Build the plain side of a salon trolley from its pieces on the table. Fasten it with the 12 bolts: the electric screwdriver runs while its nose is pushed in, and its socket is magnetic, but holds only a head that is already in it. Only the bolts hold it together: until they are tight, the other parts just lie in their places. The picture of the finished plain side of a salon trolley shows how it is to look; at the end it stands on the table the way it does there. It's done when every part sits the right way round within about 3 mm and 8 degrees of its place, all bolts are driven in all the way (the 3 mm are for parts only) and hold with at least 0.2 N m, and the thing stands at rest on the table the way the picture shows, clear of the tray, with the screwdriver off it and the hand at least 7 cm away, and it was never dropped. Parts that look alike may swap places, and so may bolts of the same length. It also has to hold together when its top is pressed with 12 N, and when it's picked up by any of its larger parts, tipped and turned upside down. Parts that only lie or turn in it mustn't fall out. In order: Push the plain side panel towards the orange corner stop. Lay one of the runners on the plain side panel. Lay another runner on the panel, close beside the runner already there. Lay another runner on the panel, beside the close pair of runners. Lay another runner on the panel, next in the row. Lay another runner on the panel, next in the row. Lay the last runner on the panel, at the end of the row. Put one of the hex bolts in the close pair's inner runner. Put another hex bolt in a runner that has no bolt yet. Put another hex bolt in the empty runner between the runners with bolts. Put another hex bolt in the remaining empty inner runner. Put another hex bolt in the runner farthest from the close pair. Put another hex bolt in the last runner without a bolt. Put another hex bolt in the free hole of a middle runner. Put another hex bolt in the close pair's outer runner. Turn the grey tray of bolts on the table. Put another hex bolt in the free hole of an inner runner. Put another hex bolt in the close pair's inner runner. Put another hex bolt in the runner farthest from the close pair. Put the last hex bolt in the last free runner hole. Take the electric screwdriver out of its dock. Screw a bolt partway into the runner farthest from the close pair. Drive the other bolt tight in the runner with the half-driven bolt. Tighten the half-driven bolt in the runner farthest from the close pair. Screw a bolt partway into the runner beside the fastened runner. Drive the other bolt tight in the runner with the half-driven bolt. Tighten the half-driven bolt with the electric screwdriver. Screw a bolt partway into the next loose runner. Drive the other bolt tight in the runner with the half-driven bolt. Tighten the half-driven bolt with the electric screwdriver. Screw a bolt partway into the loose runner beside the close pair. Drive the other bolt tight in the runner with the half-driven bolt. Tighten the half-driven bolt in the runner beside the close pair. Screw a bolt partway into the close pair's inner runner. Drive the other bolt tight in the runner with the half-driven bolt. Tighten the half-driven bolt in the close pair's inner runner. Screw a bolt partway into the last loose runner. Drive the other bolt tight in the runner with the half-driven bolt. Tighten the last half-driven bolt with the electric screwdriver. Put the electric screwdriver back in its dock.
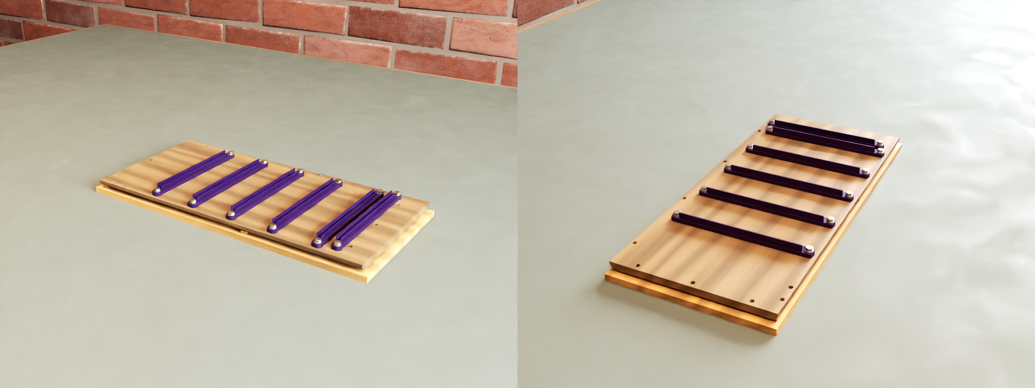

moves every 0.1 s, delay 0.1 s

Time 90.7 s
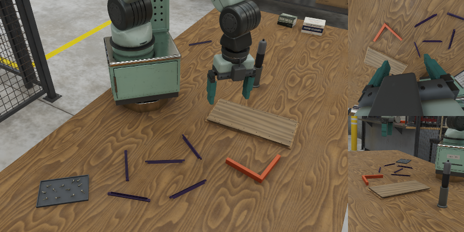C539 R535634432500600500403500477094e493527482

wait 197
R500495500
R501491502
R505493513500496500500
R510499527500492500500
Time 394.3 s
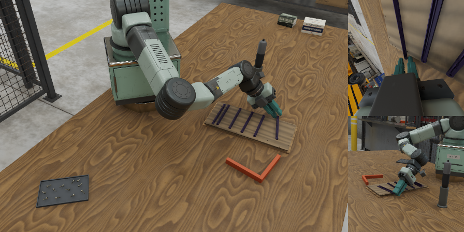C539 R599695489569570482432571517013e498643445

R502486508501500502500
R501481503502500505500
R500483497503500511500
R499487492503500515500
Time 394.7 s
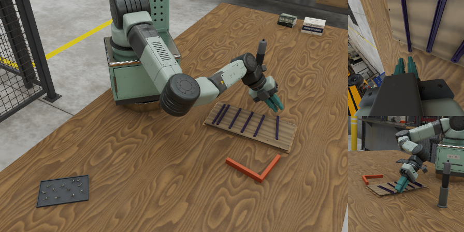C539 R600689491565574484428567518013e502639445

R499490490504500517500
R498492490504500517537
R498494489504500517500
R498494489504500517500
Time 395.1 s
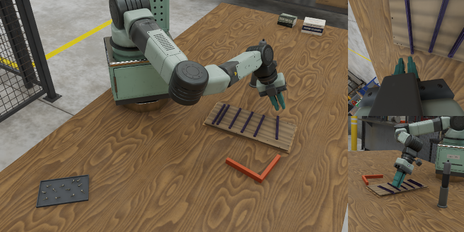C539 R599685486542590489413543522020e509626444

R498495489504500516500
R498495489504500516500
R498496490504500517500
R498497490504500516500
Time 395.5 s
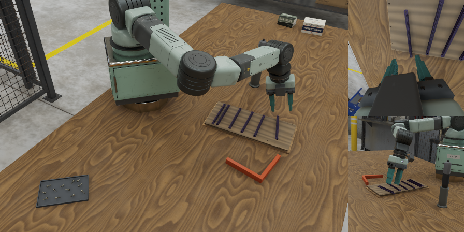C539 R598683482522597494406523524050e513621445

R498498491503500514500
R498498492503500511500
R499499495502500507500
R500500496501500504500
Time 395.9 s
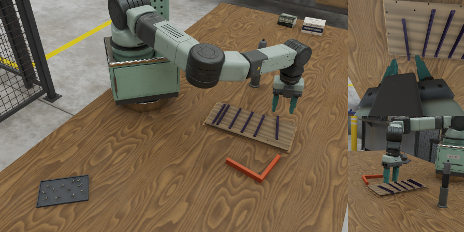C539 R597682478503600499403503525050e519617449

R500501498
hold
hold
hold
Re507454502
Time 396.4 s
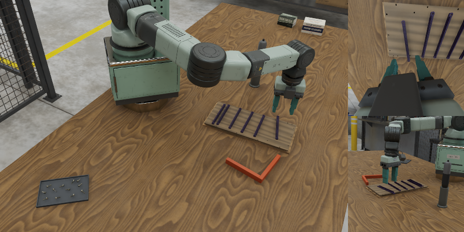C539 R597682478501600500403501524050e520617450

hold
hold
Re502492502
Re506474506
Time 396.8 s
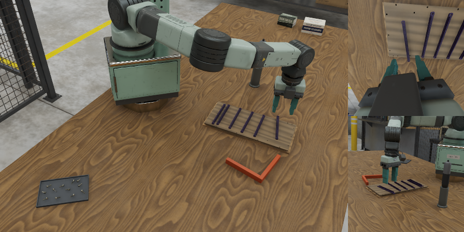C539 R597682478501600500403501524050e522605451

Re509463511
R500499500e510460516
Re511464518
Re511467521
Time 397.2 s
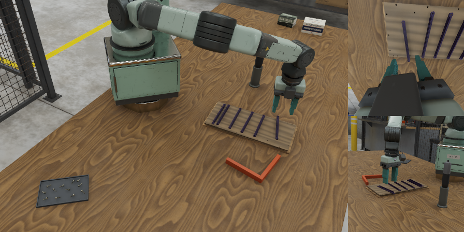C539 R597682478501600500403501524050e526588457

Re511470523
Re511473525
Re511477526
R500500500e511480526
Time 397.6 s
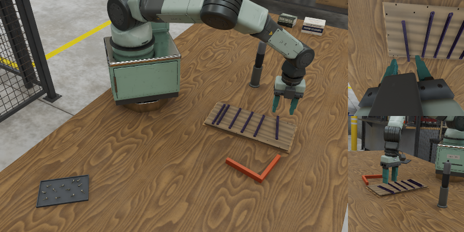C539 R597682478501600500403501524050e530578465

Re511483527
Re510485527
Re510488526
Re509490526
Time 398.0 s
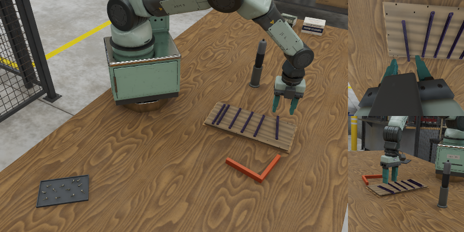C539 R597682478501600500403501524050e535571476

Re509492526
Re509494526
Re508496526
R500500500
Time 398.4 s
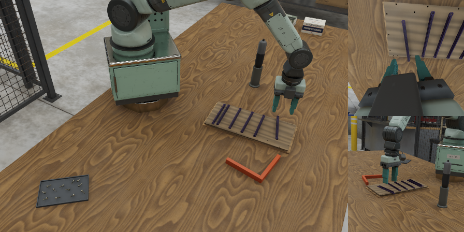C539 R597682478501600500403501524050e539567487

Re503499509
hold
hold
hold
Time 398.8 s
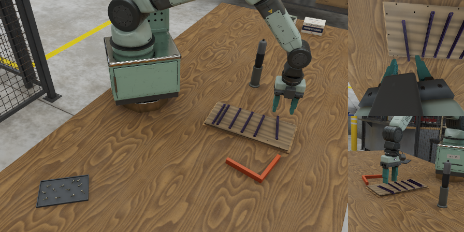C539 R597682478501600500403501524050e540566492

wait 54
R500500500500500500468
R499502499
R498505498500501500500
R496511497500502501500
R494516495500503501500
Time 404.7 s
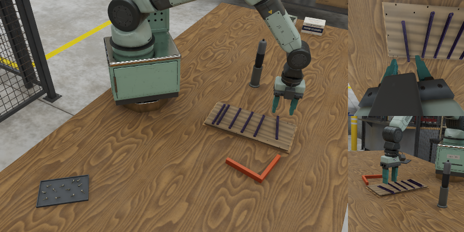C539 R597684477501600500403501525050e541568492

R495520495500503500500
R496521497500502500500
R498518499
R500511499
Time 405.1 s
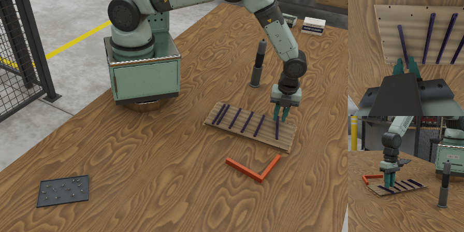C539 R595692476500600500404500528018e543573490

R500506500
R500502500499500500482
hold
R501500500500500500500
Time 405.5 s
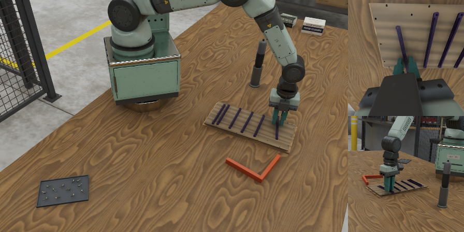C539 R595695476500600499404500529018e543574491

hold
hold
hold
hold
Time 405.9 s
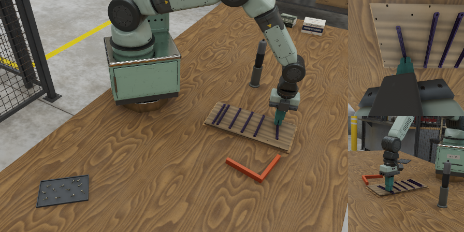C539 R595694476500600500404500529003e543575491

hold
hold
Re503499509
hold
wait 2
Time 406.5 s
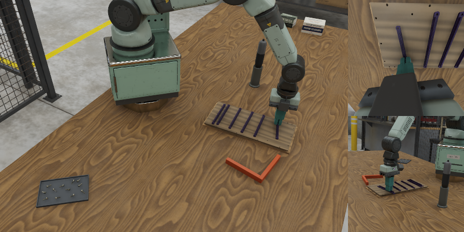C539 R595694476500600500404500528003e544574493

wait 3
R500497500
R500491500
R499487499500497500500
R499486498500492500500
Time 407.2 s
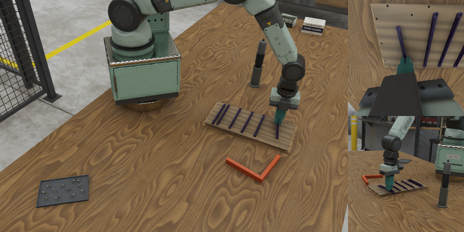C539 R595692476500600500404500528003e543572493

R498487498500488500500
R498489498500484500500
R498492497500482500500
R498494496500481500500
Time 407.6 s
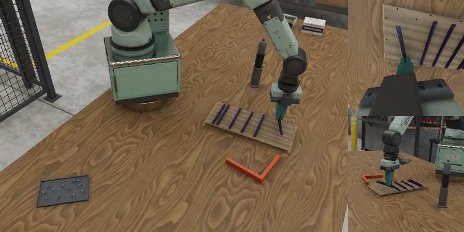C539 R594687475500600500401500511003e541569492

R498495497500481500500
R498495497500481501500
R498496497500481501500
R497497496500481500500
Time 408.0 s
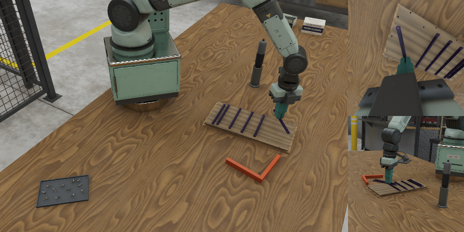C539 R593685474500600499401500483003e539567488

R497497497500481500500
R498497496500481500500
R498497496500481500500
R498497496500481500500
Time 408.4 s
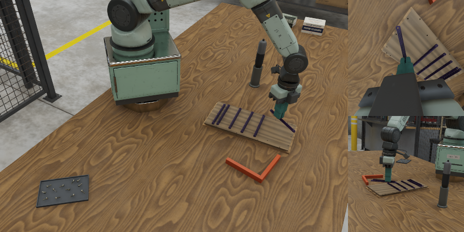C539 R592683472500600499412500453003e537566484

R498498496500481500500
R498498496500481500500
R497499496500481500500
R497499497500481500500
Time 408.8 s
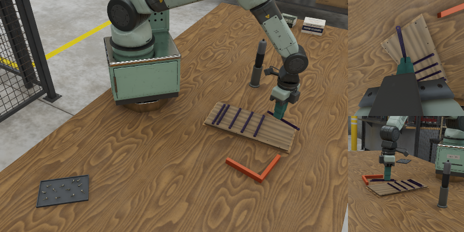C539 R591682470500600499429500430003e535565481

R498499497500481500500
R498499496500481500500
R498499496500481500500
R497500496500481500500
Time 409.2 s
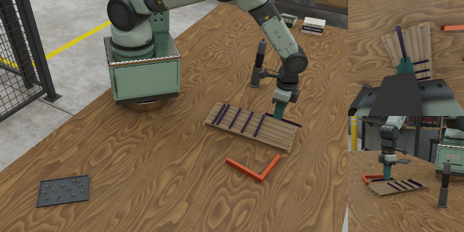C539 R590682469500600499449500414003e533566478

R498500497500482500500
R497500496500482500500
R498499496500481500500
R497500495500481500500
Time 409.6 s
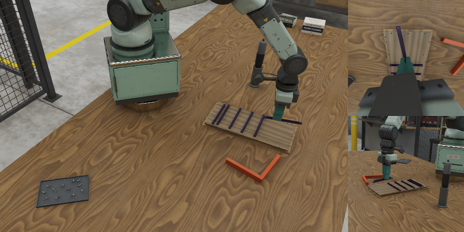C539 R589682467500600499475500403003e531566474

R498500497500481500500
R497501496500481500500
R498501496500481500500
R497501496500481500500
